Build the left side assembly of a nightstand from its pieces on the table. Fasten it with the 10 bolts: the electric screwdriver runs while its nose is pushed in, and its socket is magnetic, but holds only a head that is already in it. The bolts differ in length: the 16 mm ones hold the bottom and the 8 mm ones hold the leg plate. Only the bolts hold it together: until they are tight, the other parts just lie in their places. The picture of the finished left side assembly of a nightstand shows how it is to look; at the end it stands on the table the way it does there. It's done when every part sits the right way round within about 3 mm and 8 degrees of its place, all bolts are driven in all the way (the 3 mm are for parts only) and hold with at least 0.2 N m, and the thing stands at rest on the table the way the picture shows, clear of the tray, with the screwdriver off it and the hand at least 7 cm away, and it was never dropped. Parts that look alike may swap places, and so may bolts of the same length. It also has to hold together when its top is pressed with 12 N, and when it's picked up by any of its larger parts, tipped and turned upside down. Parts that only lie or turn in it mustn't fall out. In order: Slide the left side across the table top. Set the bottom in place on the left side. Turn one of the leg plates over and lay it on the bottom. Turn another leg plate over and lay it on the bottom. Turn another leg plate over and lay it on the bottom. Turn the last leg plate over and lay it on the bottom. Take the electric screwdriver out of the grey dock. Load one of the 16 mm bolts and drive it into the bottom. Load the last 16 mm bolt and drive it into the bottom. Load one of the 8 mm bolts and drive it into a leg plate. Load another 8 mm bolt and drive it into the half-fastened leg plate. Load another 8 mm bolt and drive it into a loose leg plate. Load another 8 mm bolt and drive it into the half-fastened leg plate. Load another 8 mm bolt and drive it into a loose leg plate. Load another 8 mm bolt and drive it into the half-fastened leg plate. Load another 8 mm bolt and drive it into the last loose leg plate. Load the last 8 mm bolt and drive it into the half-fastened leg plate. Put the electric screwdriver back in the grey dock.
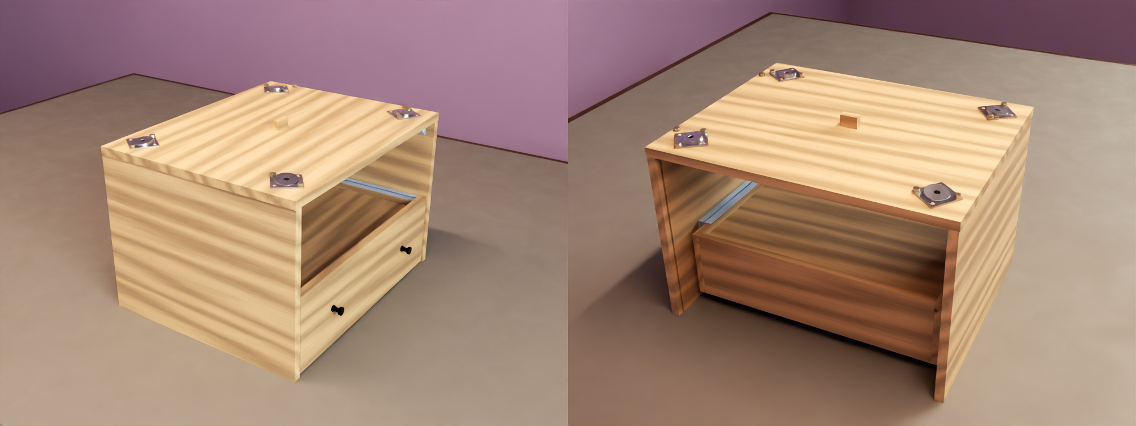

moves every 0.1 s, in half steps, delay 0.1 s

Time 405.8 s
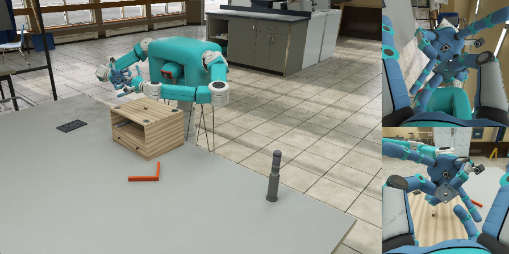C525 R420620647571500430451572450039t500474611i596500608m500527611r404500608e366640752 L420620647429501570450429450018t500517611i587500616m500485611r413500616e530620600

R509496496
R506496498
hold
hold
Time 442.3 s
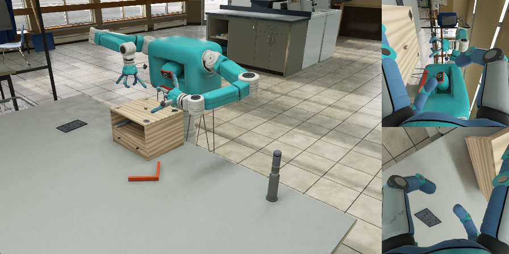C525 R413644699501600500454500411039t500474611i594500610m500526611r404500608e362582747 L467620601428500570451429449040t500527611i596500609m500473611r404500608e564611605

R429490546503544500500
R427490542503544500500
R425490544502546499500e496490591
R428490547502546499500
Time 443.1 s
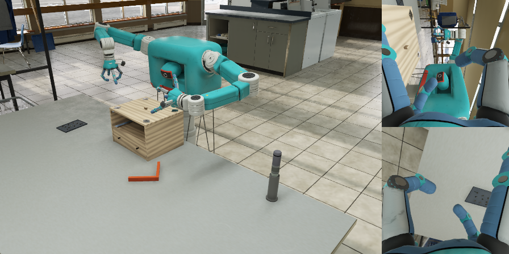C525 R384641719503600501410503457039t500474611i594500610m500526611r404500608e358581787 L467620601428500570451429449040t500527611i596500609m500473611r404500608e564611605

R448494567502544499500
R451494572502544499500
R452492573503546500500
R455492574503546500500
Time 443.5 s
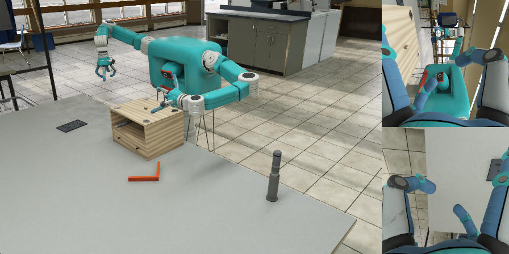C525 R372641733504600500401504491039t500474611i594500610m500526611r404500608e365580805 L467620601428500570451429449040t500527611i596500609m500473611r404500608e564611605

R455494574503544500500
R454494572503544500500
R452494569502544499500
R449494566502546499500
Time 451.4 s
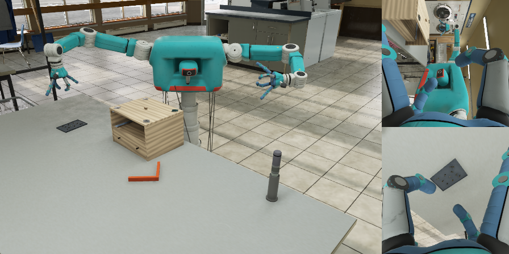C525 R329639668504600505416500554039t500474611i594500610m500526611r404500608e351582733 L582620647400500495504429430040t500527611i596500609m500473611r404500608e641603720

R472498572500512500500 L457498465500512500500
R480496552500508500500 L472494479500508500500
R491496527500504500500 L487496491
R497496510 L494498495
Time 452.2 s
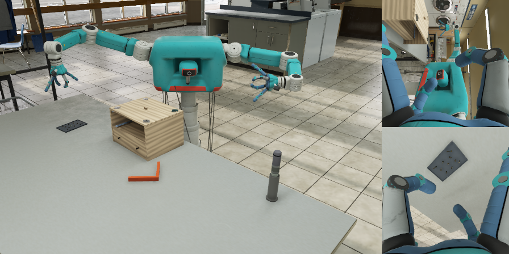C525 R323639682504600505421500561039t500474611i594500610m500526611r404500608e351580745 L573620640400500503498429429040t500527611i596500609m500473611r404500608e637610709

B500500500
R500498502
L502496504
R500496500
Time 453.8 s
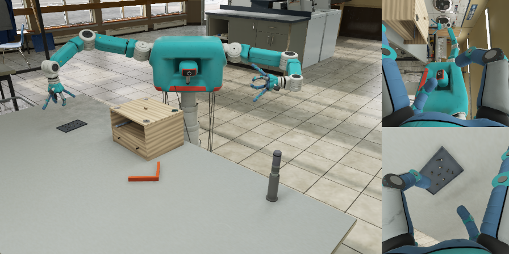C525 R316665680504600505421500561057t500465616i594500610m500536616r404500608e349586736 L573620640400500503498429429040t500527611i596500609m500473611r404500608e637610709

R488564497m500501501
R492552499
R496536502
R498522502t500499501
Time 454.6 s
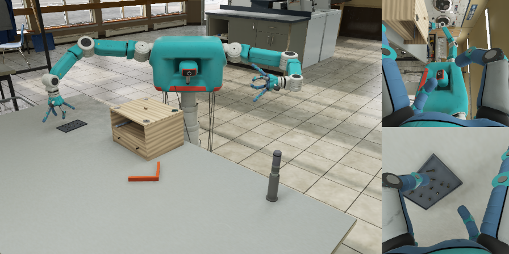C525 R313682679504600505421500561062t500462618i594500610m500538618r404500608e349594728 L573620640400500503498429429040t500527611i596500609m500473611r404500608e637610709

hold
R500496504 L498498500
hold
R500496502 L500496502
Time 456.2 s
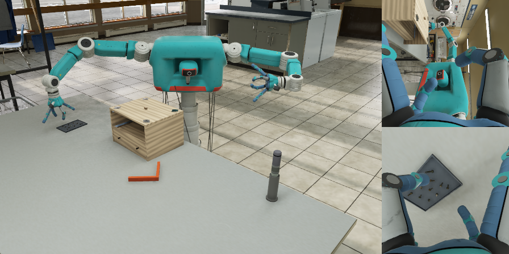C525 R313683679504600505421500561062t500462618i594500610m500538618r404500608e349595727 L573620640400500503498429429040t500527611i596500609m500473611r404500608e637611709

R490550485e508540461
R490552485
R491544489
R496536496
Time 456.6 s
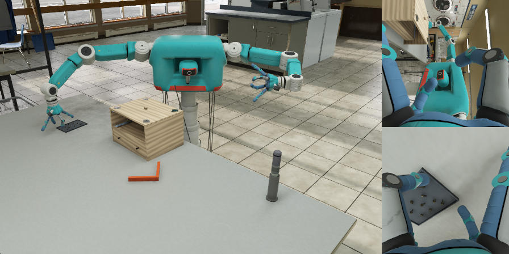C525 R310695675504600505421500561062t500462618i594500610m500538618r404500608e351604719 L573620640400500503498429429040t500527611i596500609m500473611r404500608e637610709

R498528500
R500522502
R502516502
R502508504
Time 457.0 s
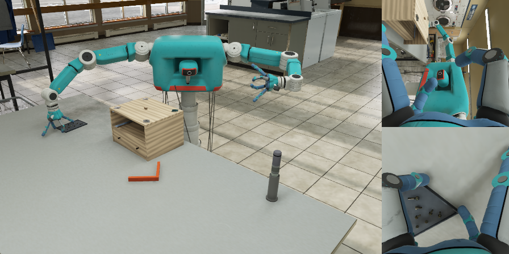C525 R310701675504600505421500561062t500462618i594500610m500538618r404500608e352610716 L573620640400500503498429429040t500527611i596500609m500473611r404500608e637610709

R503502508500502500500
R508500515
R514500524500504500500
R519500532500506500500
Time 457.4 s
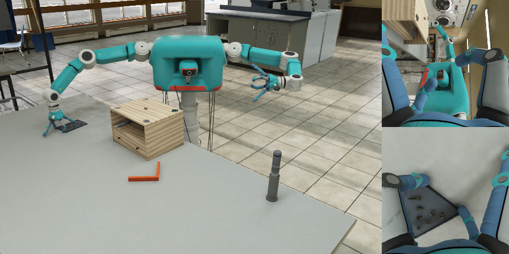C525 R311702676503600504421500562061t500463618i594500610m500538618r404500608e351610718 L573620640400500503498429429040t500527611i596500609m500473611r404500608e637610709

R522500540502508500500t500499500
R524500541502508498500m500500501
R519500534502506498500
R513500526502504498500
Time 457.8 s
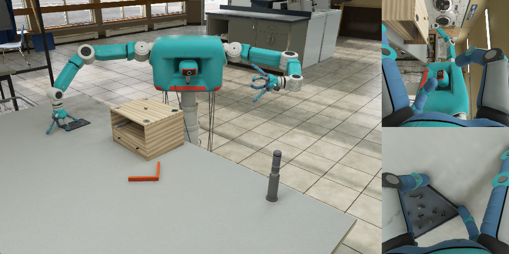C525 R315702682504600504425500566061t500462618i594500610m500537618r404500608e349604723 L573620639400500503498429429040t500527611i596500609m500473611r404500608e637610709

R507496513m500501501
R501492506
R500484502m500502501
R498474500m500502500
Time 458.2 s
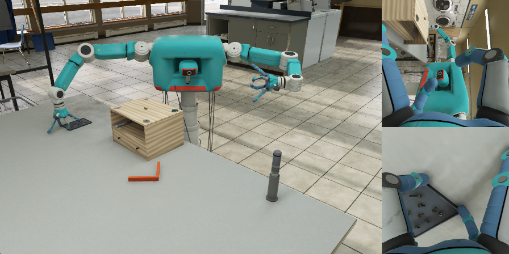C525 R315701684504600504426500567062t500462618i594500610m500537619r404500608e349602725 L573620639400500503498429429040t500527611i596500609m500473611r404500608e637610709

R498470498
R498476500m500500499
R500484500
hold
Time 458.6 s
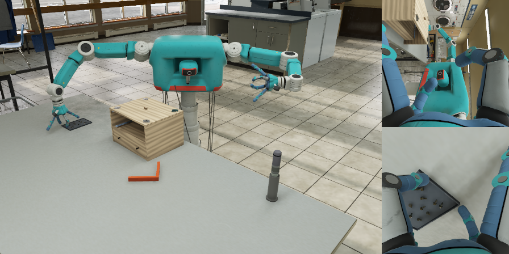C525 R315697684504600504426500567063t500462618i594500610m500538618r404500608e349600726 L573620640400500503498429429040t500527611i596500609m500473611r404500608e637610709

hold
hold
hold
hold
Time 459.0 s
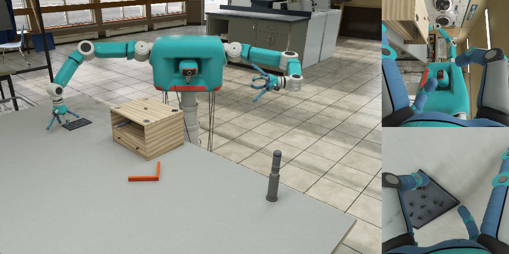C525 R315696683504600504426500567062t500462618i595500610m500538618r404500608e349599727 L573620640400500503498429429040t500527611i596500609m500473611r404500608e637610709

hold
hold
hold
hold
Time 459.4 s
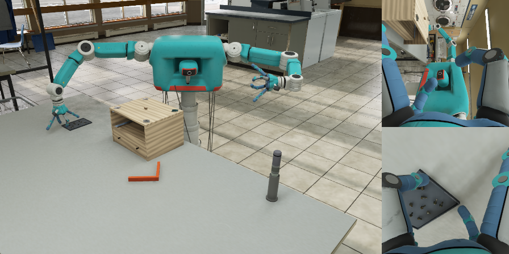C525 R315696683504600504426500567062t500462618i595500610m500538618r404500608e349599727 L573620640400500503498429429040t500527611i596500609m500473611r404500608e637610709

hold
hold
hold
hold
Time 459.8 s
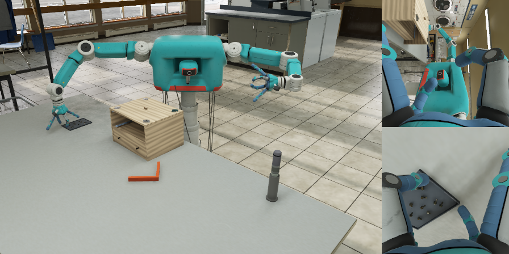C525 R315696683504600504426500567062t500462618i595500610m500538618r404500608e349599727 L573620640400500503498429429040t500527611i596500609m500473611r404500608e637610709

hold
hold
hold
hold
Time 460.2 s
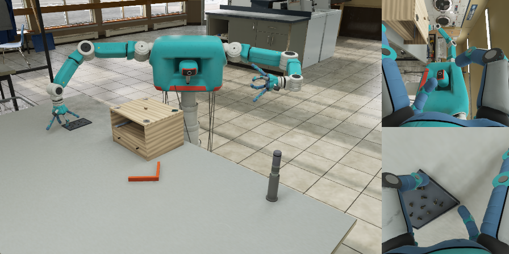C525 R315696683504600504426500567062t500462618i595500610m500538618r404500608e349599727 L573620640400500503498429429040t500527611i596500609m500473611r404500608e637610709

hold
hold
hold
hold
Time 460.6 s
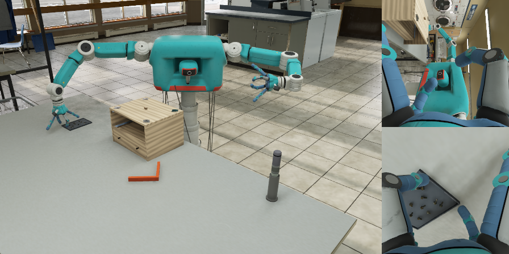C525 R315696683504600504426500567062t500462618i595500610m500538618r404500608e349599727 L573620640400500503498429429040t500527611i596500609m500473611r404500608e637610709

hold
hold
hold
hold
hold
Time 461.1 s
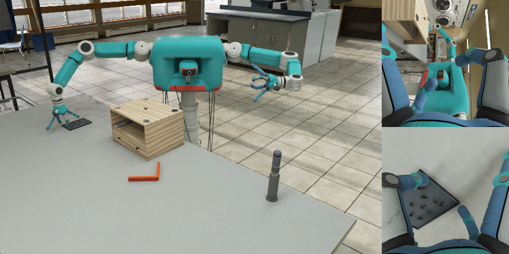C525 R315696683504600504426500567062t500462618i595500609m500538618r404500608e349599727 L573620640400500503498429429040t500527611i596500609m500473611r404500608e637610709

hold
hold
hold
hold
hold
hold
hold
hold
Ri501500499
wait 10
R502492500 L506496503502500498500
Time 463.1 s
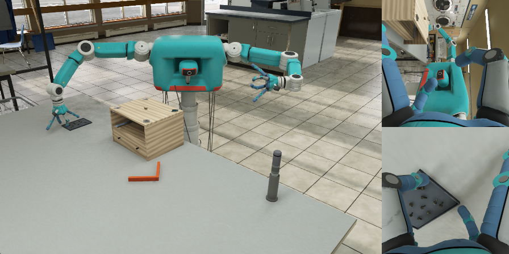C525 R315696683504600504426500567062t500462618i595500610m500538618r404500608e349599727 L573620640400500503498429429040t500527611i596500609m500473611r404500608e637610709

R506484497 L514498505507500495500
R513470493500502500500 L525500511515498488500
R521456490 L541500516526498479500
R534446485 L556500524535496471500
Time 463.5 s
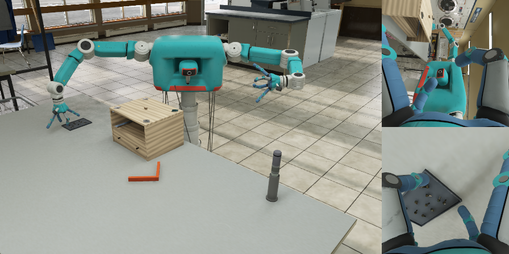C525 R317692682504600504426500567062t500462618i595500610m500538618r404500608e349597728 L577621641400506502494436423040t500527611i596500609m500473611r404500608e637608711

R542440478500500502500 L568504527540492466500
R551440473500502502500 L574504528544490462500
R556444468 L576504528544488462500
R560448466498502500500 L575504530544484462500
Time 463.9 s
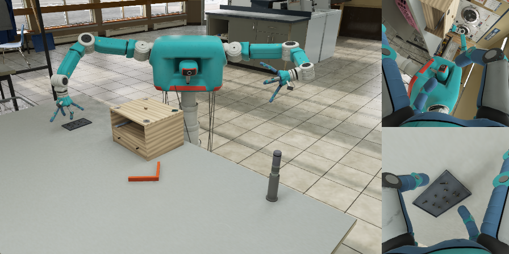C525 R327680677503600504427499568062t500462618i595500610m500538618r404500608e349590732 L592623646405531502487465407040t500527611i596500609m500473611r404500608e639598717

R564452466 L573502530542480462500
R564454468 L573504530540478462500
R564454466500502500500 L573504530538476464500
R564456466 L574504528536472464500
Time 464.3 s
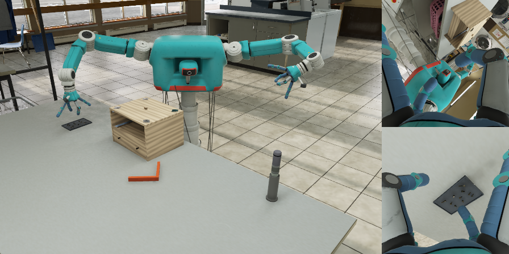C525 R339672670503600503427500569062t500462618i595500610m500538618r404500608e350586733 L607625652415553502495495400040t500527611i596500609m500473611r404500608e640590722

R566458465 L572504528534470463500
R566460465498500500500 L569506529534468463500
R568462465498502502500 L572506528532464463500
R570462465e509492469 L572506528528462463500
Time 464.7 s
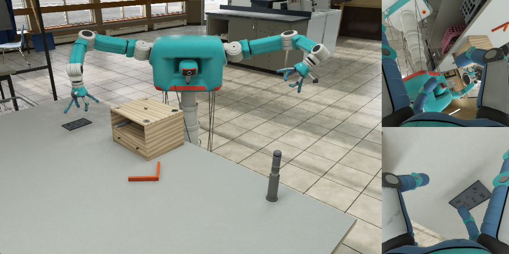C525 R355662662502600502428500569062t500462618i595500610m500538618r404500608e350585730 L625627659435576501524522405040t500527611i596500609m500473611r404500608e640585727

R570462465 L570504527524462462500
R568464465 L570504525522460462500
R568466465500502500500 L572504528520458464500
R568466463 L571506530516456463500
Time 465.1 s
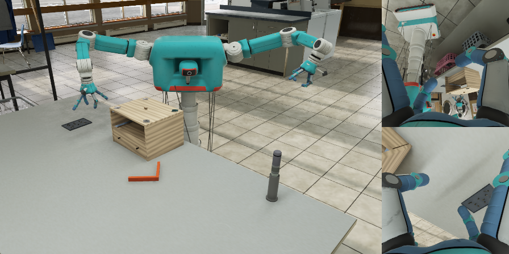C525 R370655654502600502429500570062t500462618i595500610m500538618r404500608e352584722 L641629664459591500558527423040t500527611i596500609m500473611r404500608e639581732

R568466463498502500500 L572506528514456463500
R570466463 L571506530510456465500
R572468463500502500500e527490449 L571508530508458467500
R572470463 L568508527505464470500
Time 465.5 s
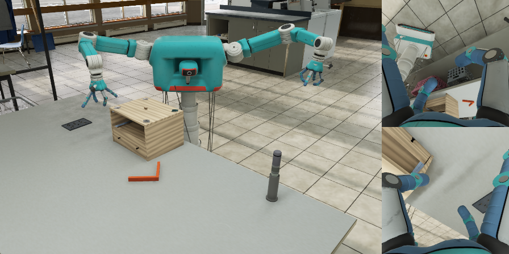C525 R383649646501600501429500571062t500462618i595500610m500538618r404500608e356584712 L656631670481598500582516446040t500527611i596500609m500473611r404500608e638578737

R572470463500502502500 L560508522502472478500
R572472463 L546504519501482486500
R570474461 L531502513501490492500
R570474461498500500500 L519500508
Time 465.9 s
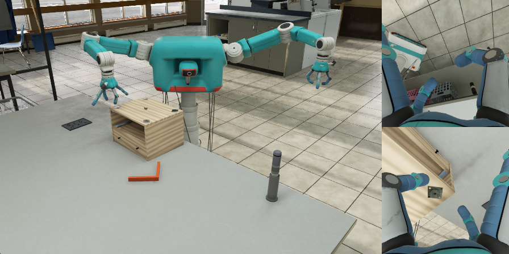C525 R401643637500600501430499572062t500462618i595500610m500538618r404500608e364582700 L670634675499600500594501466040t500527611i596500609m500473611r404500608e638576739

R572474461498502500500
R572478463 L500496502
R572484463
R568492465498500502500e555494455
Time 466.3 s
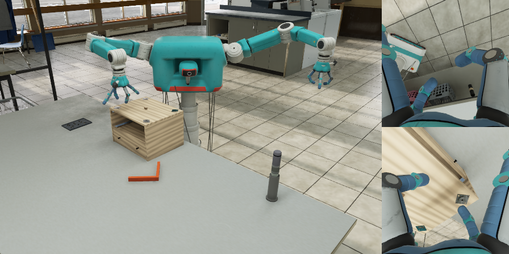C525 R417638628500600501431500573062t500462618i595500610m500538618r404500608e374581689 L671634675500600500594501467040t500527611i596500609m500473611r404500608e638576739

R560498468
R547500477
R532500485
R517498492
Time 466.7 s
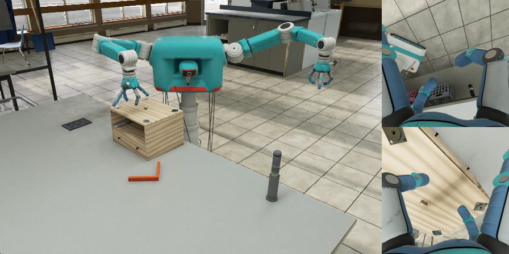C525 R429638622500600500431500572062t500462618i595500610m500538618r404500608e385581680 L671634675499600500594501467040t500527611i596500609m500473611r404500608e638576739

R506498497
hold
R500496502500502500500
hold
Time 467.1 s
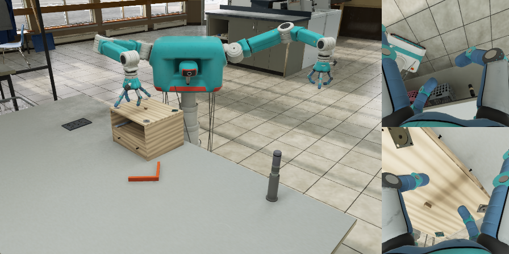C525 R430639621500600500431500572062t500462618i595500610m500538618r404500608e387581679 L671634675499600500594501467040t500527611i596500609m500473611r404500608e638576739

R500496502
hold
hold
hold
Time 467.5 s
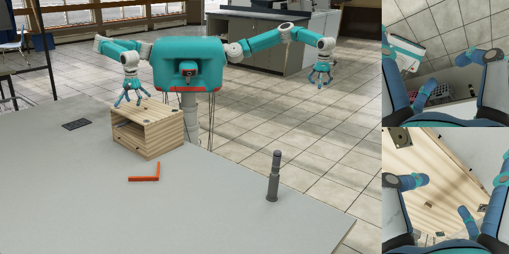C525 R430639621500600500432500573062t500462618i595500610m500538618r404500608e387581679 L671634675499600500594501467040t500527611i596500609m500473611r404500608e638576739

hold
hold
hold
hold
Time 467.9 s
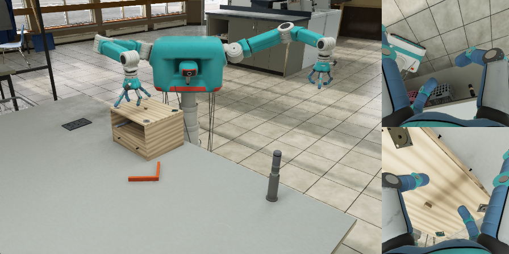C525 R430639621500600500432500573062t500462618i595500610m500538618r404500608e387581679 L671634675499600500594501467040t500527611i596500609m500473611r404500608e638576739

hold
hold
hold
hold
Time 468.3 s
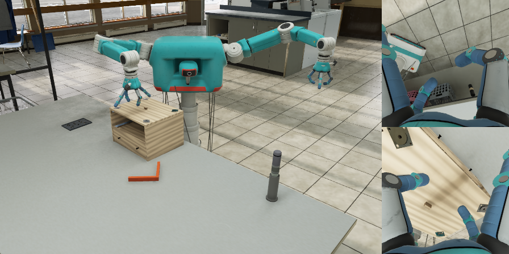C525 R430639621500600500432500573062t500462618i595500610m500538618r404500608e387581679 L671634675499600500594501467040t500527611i596500609m500473611r404500608e638576739

hold
hold
hold
hold
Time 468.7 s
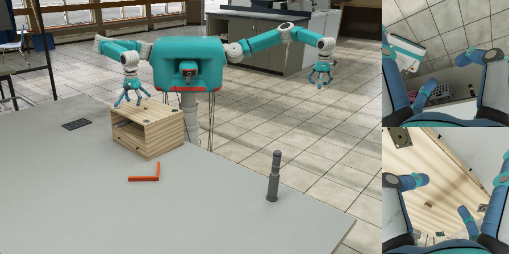C525 R430639621500600500432500573062t500462618i595500610m500538618r404500608e387581679 L671634675499600500594501467040t500527611i596500609m500473611r404500608e638576739

hold
hold
hold
hold
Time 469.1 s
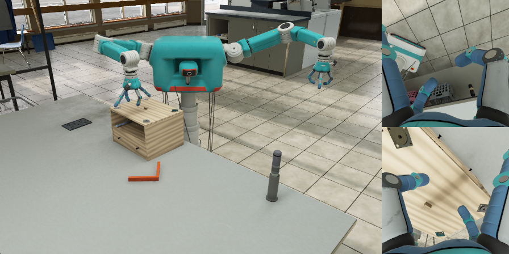C525 R430639621500600500432500573062t500462618i595500610m500538618r404500608e387581679 L671634675499600500594501467040t500527611i596500609m500473611r404500608e638576739

hold
hold
hold
hold
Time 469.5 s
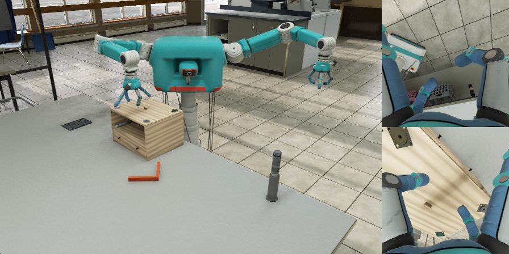C525 R430639621500600500432500573062t500462618i595500610m500538618r404500608e387581679 L671634675499600500594501467040t500527611i596500609m500473611r404500608e638576739

hold
hold
hold
hold
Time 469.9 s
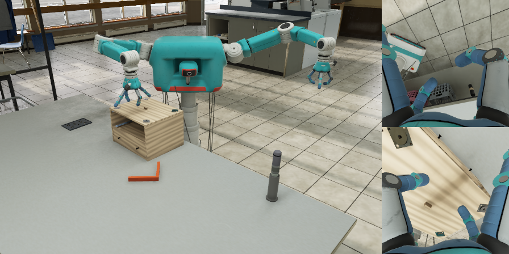C525 R430639621500600500432500573062t500462618i595500610m500538618r404500608e387581679 L671634675499600500594501467040t500527611i596500609m500473611r404500608e638576739

hold
hold
hold
hold
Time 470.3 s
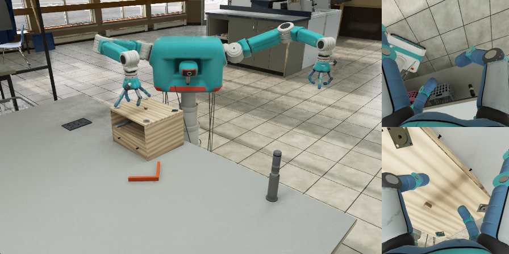C525 R430639621500600500432500573062t500462618i595500610m500538618r404500608e387581679 L671634675499600500594501467040t500527611i596500609m500473611r404500608e638576739

R502496500 L501496506 B495500505
R515496495500496500500 L508496519500496500500 B483500517
R535494492498492500500 L521496550498492500500 B469499533
R554490490498490500500 L531494578498490500500 B457499546
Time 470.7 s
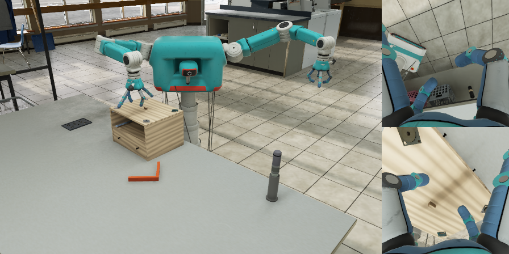C525 R433639621500600501430499571062t500462618i595500610m500538618r404500608e389581680 L673634682499600501595501470040t500527611i596500609m500473611r404500608e638576746

R560494489500488500500 L528496581500490500500e486476538 B449500555
R555498486500490500500 L524498567500490500500 B444501564
R550500488498492500500 L519498555500490500500 B444501570
R538498495498494500500 L513496548500492500500 B448501571
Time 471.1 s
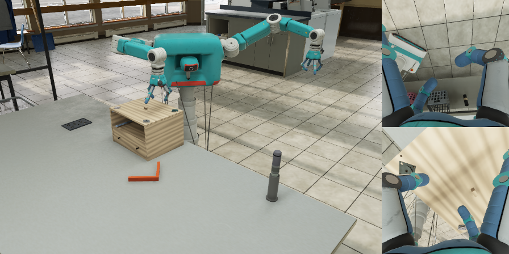C525 R460639634500600500417500556062t500462618i595500610m500538618r404500608e408582684 L682634742499600500599501489040t500527611i596500609m500473611r404500608e631570792

R519496499500496500500 L507496525 B455503566
R496498499500500500500 L501498492500502500500 B467504557
R476500496500504500500 L496498463500506500500 B482504546
R458502497500508500500 L494498442503508499500 B497503535
